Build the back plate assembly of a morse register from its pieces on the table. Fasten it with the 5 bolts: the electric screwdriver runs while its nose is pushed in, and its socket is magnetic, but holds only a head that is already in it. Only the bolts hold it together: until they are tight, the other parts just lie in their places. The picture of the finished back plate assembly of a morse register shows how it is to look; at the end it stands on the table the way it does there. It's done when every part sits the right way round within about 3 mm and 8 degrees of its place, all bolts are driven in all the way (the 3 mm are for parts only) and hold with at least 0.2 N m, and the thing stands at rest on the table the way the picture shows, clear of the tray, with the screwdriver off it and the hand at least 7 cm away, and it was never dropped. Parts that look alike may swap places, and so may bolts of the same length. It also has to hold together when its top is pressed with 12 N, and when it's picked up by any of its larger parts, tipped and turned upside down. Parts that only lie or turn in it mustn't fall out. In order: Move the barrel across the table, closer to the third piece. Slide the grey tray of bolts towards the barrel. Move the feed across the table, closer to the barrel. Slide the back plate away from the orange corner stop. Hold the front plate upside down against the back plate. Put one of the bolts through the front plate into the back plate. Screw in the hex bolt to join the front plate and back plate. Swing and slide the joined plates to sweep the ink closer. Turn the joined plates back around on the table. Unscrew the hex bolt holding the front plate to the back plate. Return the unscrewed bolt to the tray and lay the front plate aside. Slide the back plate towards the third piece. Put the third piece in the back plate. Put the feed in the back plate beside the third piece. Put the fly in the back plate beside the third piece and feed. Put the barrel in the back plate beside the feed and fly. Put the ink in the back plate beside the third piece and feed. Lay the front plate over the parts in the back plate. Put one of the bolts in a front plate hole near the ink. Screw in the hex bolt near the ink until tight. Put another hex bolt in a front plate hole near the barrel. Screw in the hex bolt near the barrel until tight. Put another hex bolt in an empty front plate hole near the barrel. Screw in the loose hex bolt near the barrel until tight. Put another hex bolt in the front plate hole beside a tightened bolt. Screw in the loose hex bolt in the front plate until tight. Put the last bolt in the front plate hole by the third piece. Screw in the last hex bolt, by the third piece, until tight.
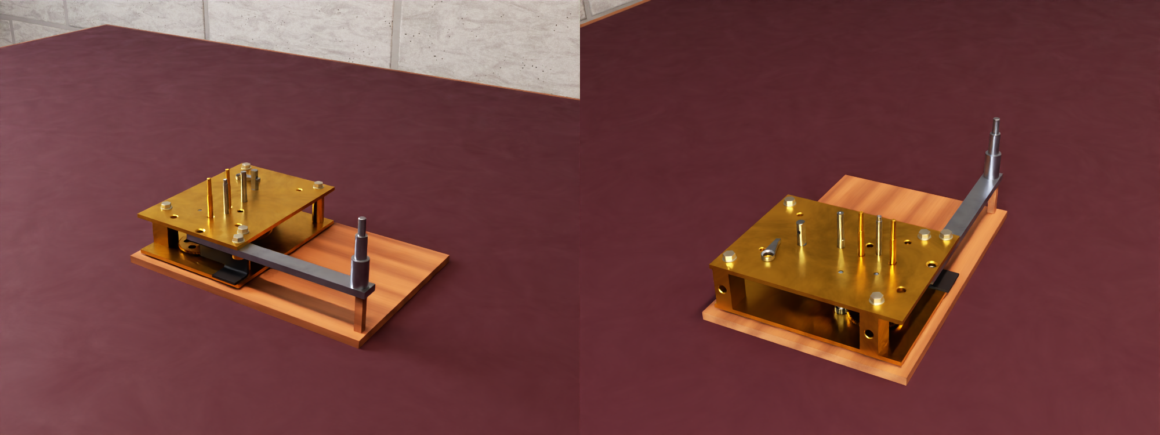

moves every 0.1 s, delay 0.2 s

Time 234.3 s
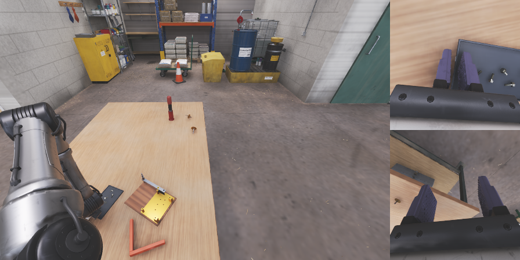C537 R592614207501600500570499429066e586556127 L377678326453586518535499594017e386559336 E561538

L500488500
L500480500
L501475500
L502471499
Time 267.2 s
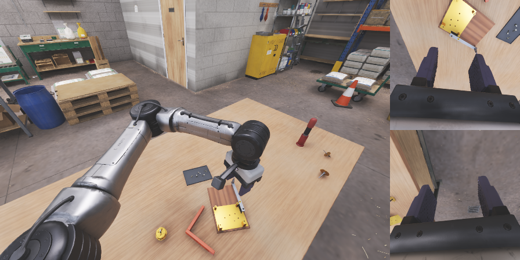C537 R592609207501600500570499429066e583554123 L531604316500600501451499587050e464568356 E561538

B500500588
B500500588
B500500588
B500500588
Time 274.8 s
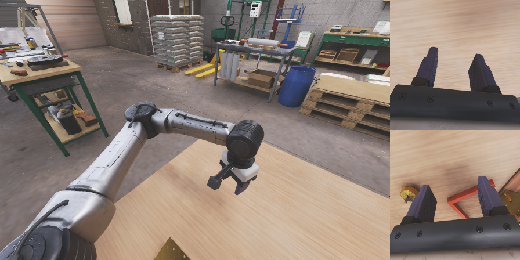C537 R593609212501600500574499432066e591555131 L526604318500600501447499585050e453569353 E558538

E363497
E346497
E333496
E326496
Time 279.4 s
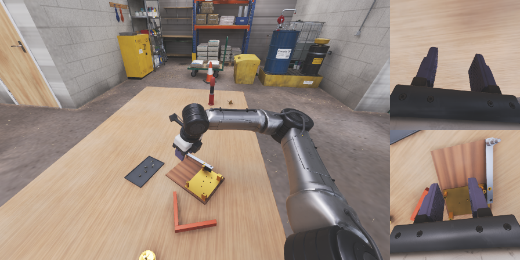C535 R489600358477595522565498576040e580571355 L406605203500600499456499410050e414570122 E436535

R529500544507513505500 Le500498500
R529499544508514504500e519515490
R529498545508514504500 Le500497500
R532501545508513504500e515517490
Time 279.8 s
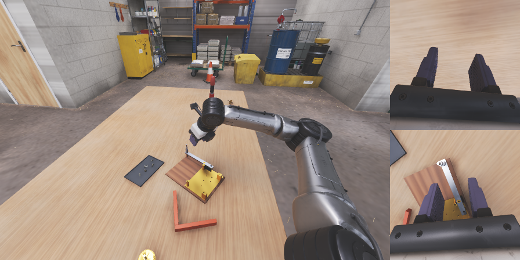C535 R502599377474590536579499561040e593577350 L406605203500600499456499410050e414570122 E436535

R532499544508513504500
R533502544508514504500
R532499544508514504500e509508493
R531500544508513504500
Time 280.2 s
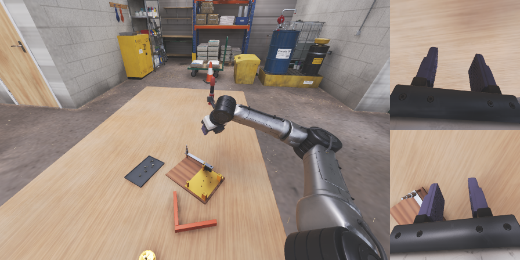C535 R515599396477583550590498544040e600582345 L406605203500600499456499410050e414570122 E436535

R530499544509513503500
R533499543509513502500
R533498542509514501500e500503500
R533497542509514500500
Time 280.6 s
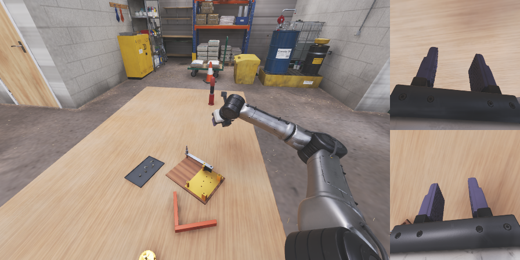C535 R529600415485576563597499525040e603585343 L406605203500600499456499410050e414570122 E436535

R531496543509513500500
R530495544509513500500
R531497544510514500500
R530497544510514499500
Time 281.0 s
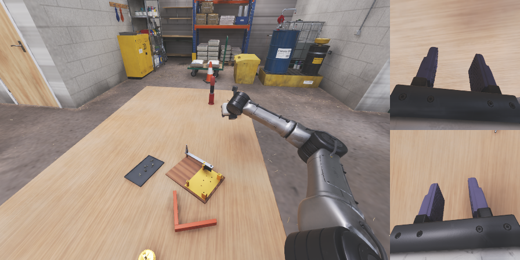C535 R544598433498567574600498505040e602584343 L406604203500600499456499410050e414569122 E436535

R529498543509513499500
R528500542509512500500
R526504538508511500500
R520513530506508500500
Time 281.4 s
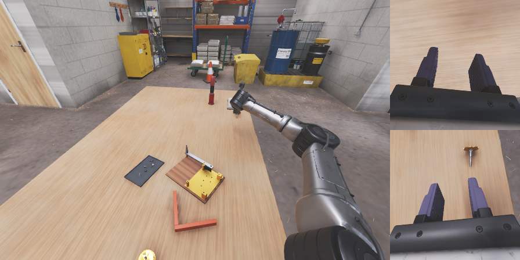C535 R557597452514557581599498484040e597580347 L406604203500600499456499410050e414569122 E436535

R514522521504505500500
R509531514
R505534510
R503528507
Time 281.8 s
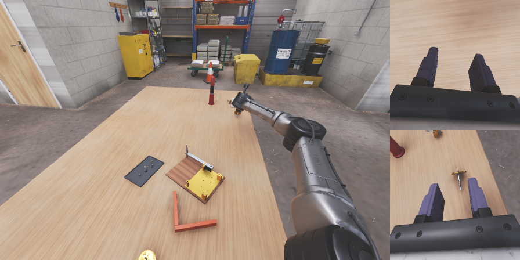C535 R567602465524550583596500472040e588576351 L406604203500600499456499410050e414569122 E436535

R502519504
hold
R499503500
hold
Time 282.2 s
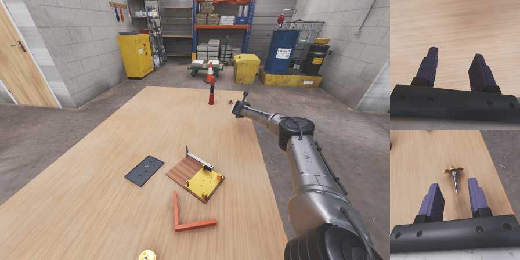C535 R569614468525549584596500472040e584577353 L406604203500600499456499410050e414569122 E436535

hold
hold
hold
hold
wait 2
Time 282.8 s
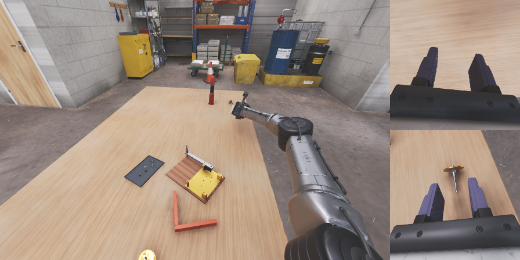C535 R569615468525549584596500472040e583577354 L406604203500600499456499410050e414569122 E436535

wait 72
R501502503500500500493
R502507508
R502512513501500500500
R502514516502500499504
R502514514501500499504
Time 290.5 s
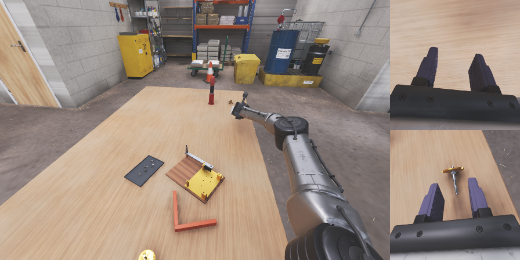C535 R570617470525549584596500472040e580576355 L406604203500600499456499410050e414569122 E436535

R501512511501500500504
R501511507501500500504
R501510503
R501508500
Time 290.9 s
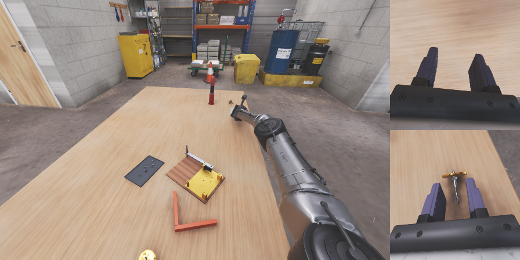C535 R570623476525547585596500472034e567580358 L406604203500600499456499410050e414569122 E436535

hold
R500501500500500500504
R500500500500500500504
hold
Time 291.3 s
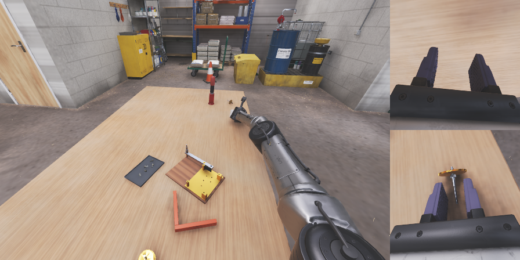C535 R570625476525547585596500472028e564584358 L406604203500600499456499410050e414569122 E436535

hold
R500500500500500500504
R500499500500500500490
R500499500500500500495
R500500500
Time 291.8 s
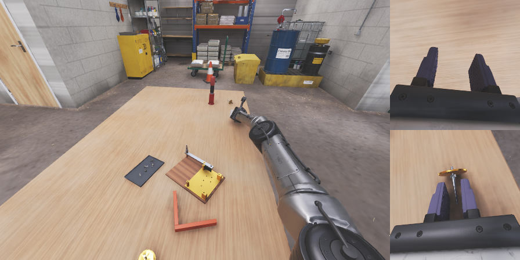C535 R570625476525547585596500472020e564584358 L406604203500600499456499410050e414569122 E436535

hold
hold
hold
hold
R500500501
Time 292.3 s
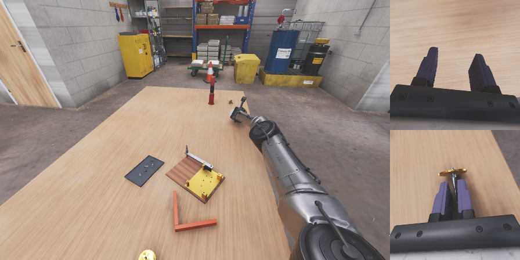C535 R570625476525547585596500472012e564583358 L406604203500600499456499410050e414569122 E436535

hold
hold
hold
hold
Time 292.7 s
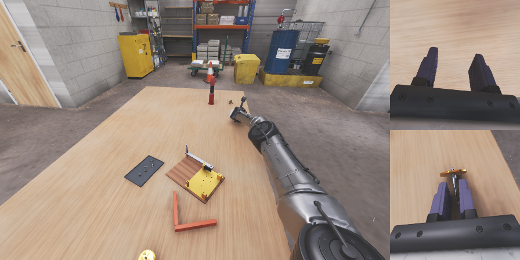C535 R570625476525547585596500472015e563584358 L406604203500600499456499410050e414569122 E436535

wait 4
R500501500
R501503500
R500504500
R500503501
R500503501
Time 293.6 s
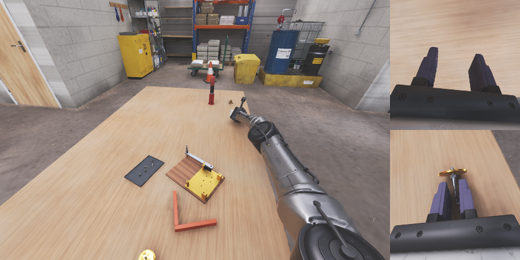C535 R570626476525547585596500472015e563584358 L406604203500600499456499410050e414569122 E436535

R500500500
hold
hold
hold
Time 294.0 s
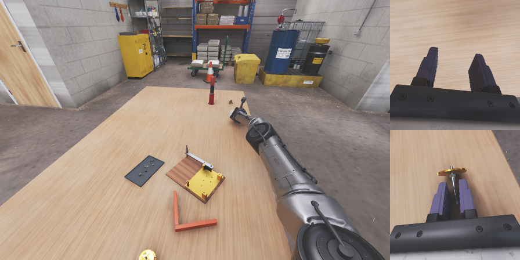C535 R570626477525547585596500472015e562585358 L406604203500600499456499410050e414569122 E436535

hold
hold
hold
hold
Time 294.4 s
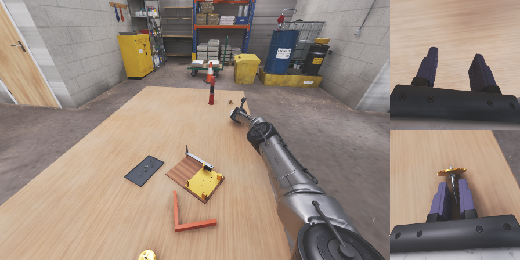C535 R571626476525547585596500472016e562585358 L406604203500600499456499410050e414569122 E436535

R500500500500500500494
hold
R500500500500500500494
R500500500500500500497
hold
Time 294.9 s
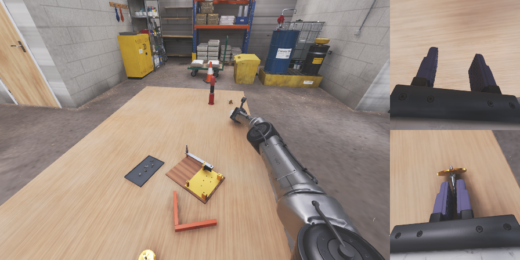C535 R570626477525547585596500472009e562585358 L406604203500600499456499410050e414569122 E436535

R500500500500500500497
R500500500500500500497
R500500500500500500497
hold
hold
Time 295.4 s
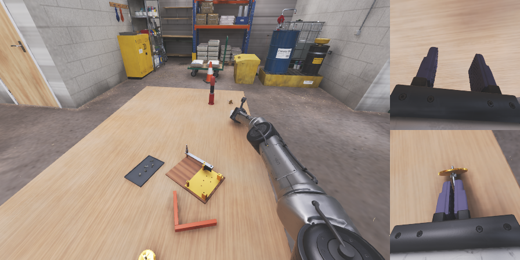C535 R571626477525547585596500472004e562585358 L406604203500600499456499410050e414569122 E436535

hold
hold
hold
hold
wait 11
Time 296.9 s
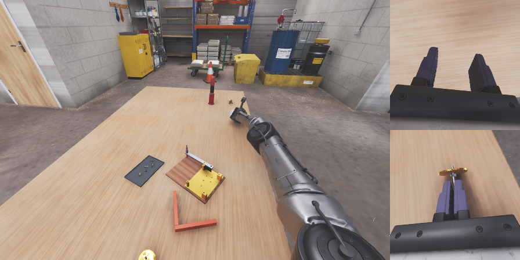C535 R571626477525547585596500472003e562585358 L406604203500600499456499410050e414569122 E436535

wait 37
R500498500 L500498500
R500494500e499495500 L500494500
R500488500e498489500 L500488500
R499483500e499483500 L500483500
R499479501e500479500 L500480500e500480500
R500475501e500475500 L500475500e500476500
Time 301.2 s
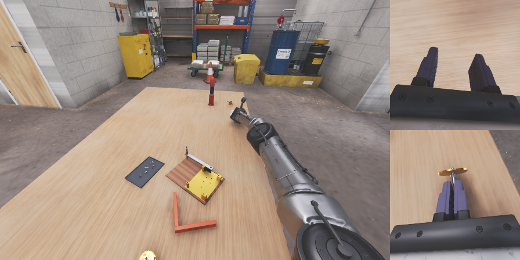C535 R571627476525547585596500472003e562586358 L406605203500600499456499410050e414570122 E436535

R501471500e500471500 L500471501e500472500
R501467500e500467500 L500467501e499467500
R500465500e499465499 L500466500e499465500
R499463499e498464499 L500464500e499463500
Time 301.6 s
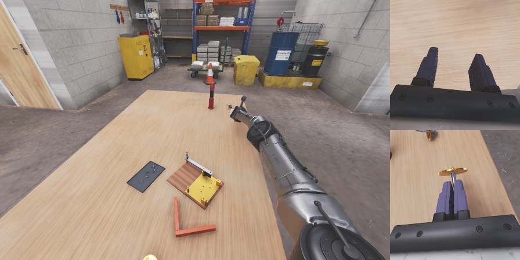C535 R570624477525547585596500472003e562583358 L406602203500600499456499410050e414567122 E436535

R500463499e498464499 L500463500e499463500
R501463499e498465498 L500463500e498463500
R501464499e496465498 L500464500e497463499
R500465499e494464498 L500465500e496464499
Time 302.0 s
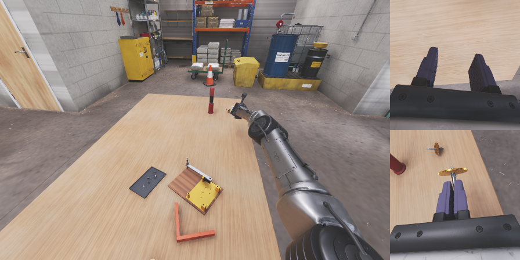C535 R570619477525547585596500472003e563578359 L406597203500600499456499410050e414562122 E436535

R500468499e492464499 L500468500e495467499
R500471499e491465499 L500471500e494470499
R501475498e490467499 L500475500e494473499
R501479498e490470499 L500479500e494477499
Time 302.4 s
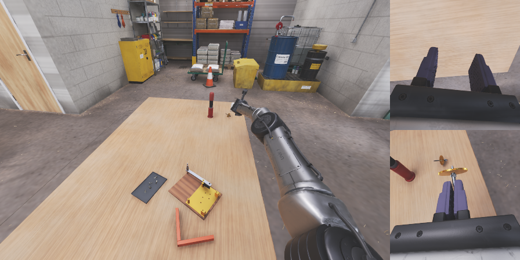C535 R570614477525547584596500471003e564575358 L406592203500600499456499410050e415557122 E436535

R501485498e489475499 L500485500e494483499
R500490499e489481499 L500490500e494488499
R500495499e490489499 L500495500e495494499
Re493495499
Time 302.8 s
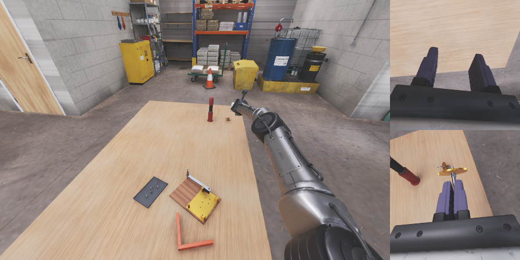C535 R570614477525547584596500471003e564575358 L406593203500600499456499410050e415558122 E436535

Re496499498 Le497500499
Re498501498
hold
hold
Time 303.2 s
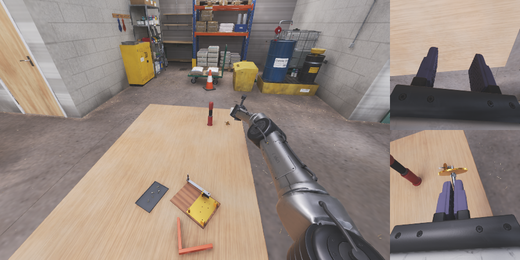C535 R570623477525547585596500472003e562582358 L406601203500600499456499410050e414566122 E436535

hold
hold
hold
R500499500
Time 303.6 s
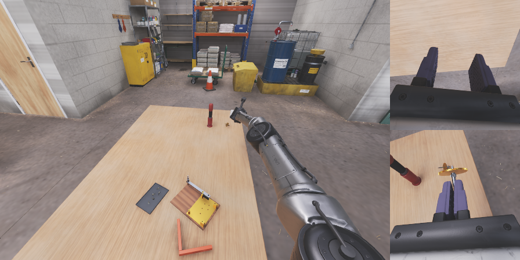C535 R570626477525547585596500472003e562585358 L406604203500600499456499410050e414568122 E436535

hold
hold
hold
hold
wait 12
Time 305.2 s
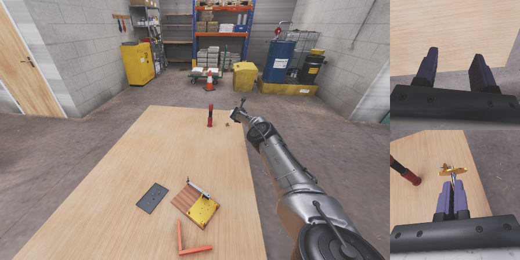C535 R570626477525547585596500472003e562585358 L406604203500600499456499410050e414568122 E436535

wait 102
R497500497500499500500 L500503500
R491502491499497500500 L500509500
R485504483499495500500 L501517499
R476505475500493500500 L501523499
R469504470501491500500 L500525499
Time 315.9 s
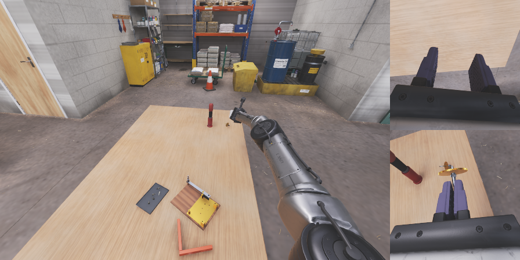C535 R569626475523547585597500474003e567581358 L406605203500600499456499410050e414569122 E436535

R466503469501490501500 L500520499
R465502469500489501500 L500513500
R465502469500490500500
R464503470500490500500e513498494 L500502500
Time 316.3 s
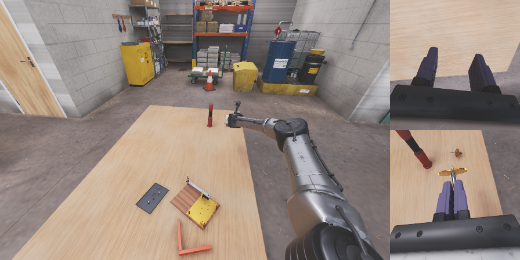C535 R557627463513547587599500485003e583578354 L406615202500600499456499410050e414573121 E436535

R464504469500490500500
R465505469499490500500
R468507468499490500500
R467507469500490500500
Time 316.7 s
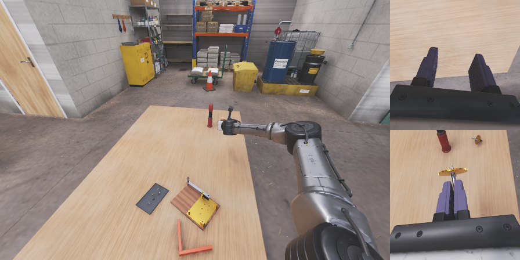C535 R541629450500546589600500500003e590579351 L406617202500600499456499410050e414574121 E436535

R466507469500490500500
R465506469500490500500
R466505468500490500500
R466506468499490500500
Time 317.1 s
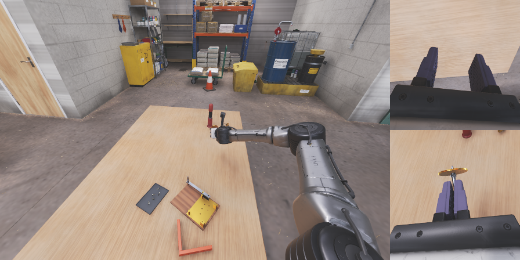C535 R527632436487547587599500515003e592579350 L406617202500600499456499410050e414574121 E436535

R465505468499490500500
R464504469500490500500
R466504469500490500500
R467503468500490500500
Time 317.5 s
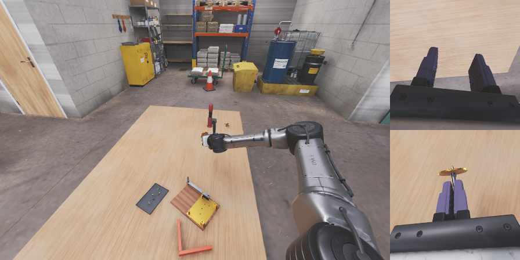C535 R512634423474547584596500529003e591578350 L406617202500600499456499410050e414574121 E436535

R467504468500490500500
R466504468500490500500
R466504467500490500500
R467504467500490500500
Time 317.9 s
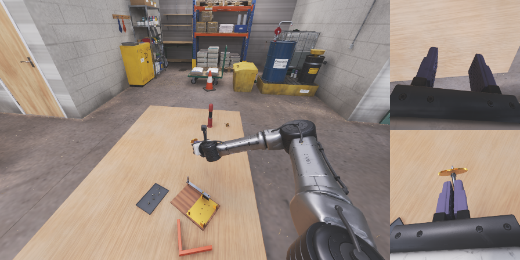C535 R498636409462547580590500543003e586578352 L406617202500600499456499410050e414574121 E436535

R467503467500490500500
R466503467500490500500
R465505467500490500500
R465506467500490500500e472500507
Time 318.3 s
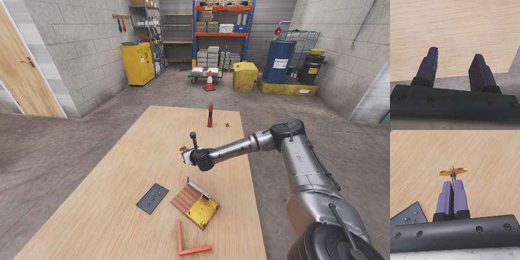C535 R484637395451547573583500556003e579579355 L406617202500600499456499410050e414574121 E436535

R466505466500490500500 Le500503500
R466503467500490500500e472500505
R468504467500490500500 L500500500
R467503467500490500500
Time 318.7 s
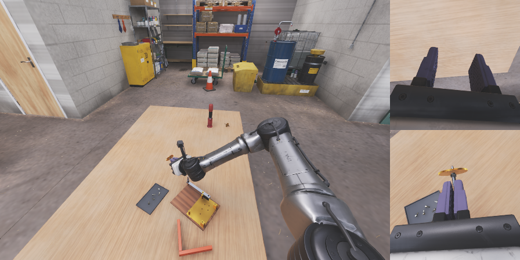C535 R469639380441547566574500567003e568579358 L406617202500600499456499410050e414574121 E436535

R467504467500490500500
R466502468500490500500
R466503468500490500500e466501500
R466504467500491500500
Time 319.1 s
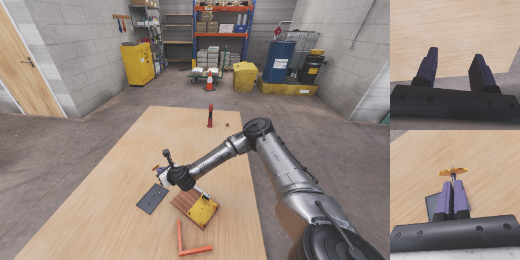C535 R455641366432547556563499577003e555581359 L406618202500600499456499410050e414575121 E436535

R466504466500490500500
R466504466500490500500
R467504467500490500500
R467505467499490500500e465502493
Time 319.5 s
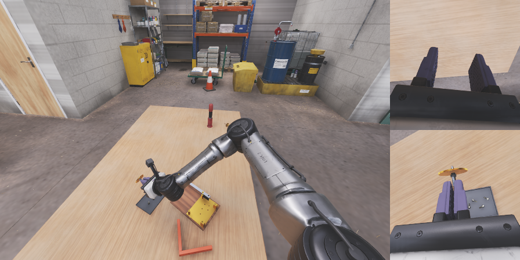C535 R440642352425547546552499586003e541581359 L406617202500600499456499410050e414574121 E436535

R467505467500490500500
R467505466500490500500
R468505466500491500500
R468504465500490500500
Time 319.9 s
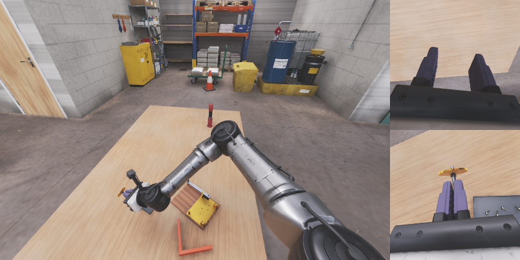C535 R425644338419547534538499592003e526582356 L406617202500600499456499410050e414574121 E436535

R467504466500490500500
R466504467500490500500
R466504468500490500500e467502482
R467505468500490500500
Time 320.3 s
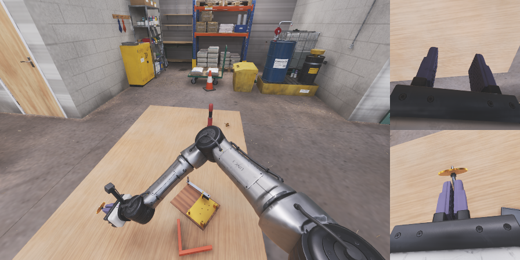C535 R411646323415547522525499597003e512585350 L406617202500600499456499410050e414574121 E436535

R469505468500491500500
R472508469500492500500
R478512474500493500500
R484519481500495500500
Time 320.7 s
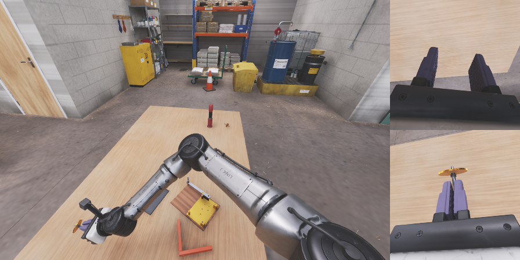C535 R397649309412547510511499599003e498587342 L406618202500600499456499410050e414575121 E436535

R489525487500497501500
R492529490500498501500
R494533493
R494534495
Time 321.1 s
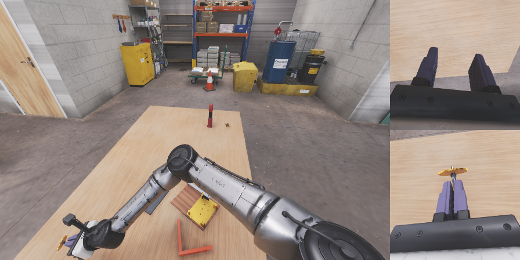C535 R389657300412547503503499600003e491594335 L406618202500600499456499410050e414575121 E436535

R494535495
R495532494
R498526496
R499517497
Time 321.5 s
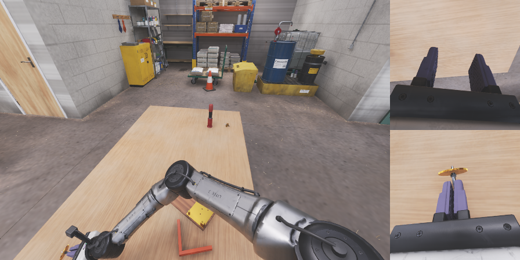C535 R386671298412547502502499600003e488606328 L406618202500600499456499410050e414575121 E436535

R500509500 L500500501
hold
hold
hold
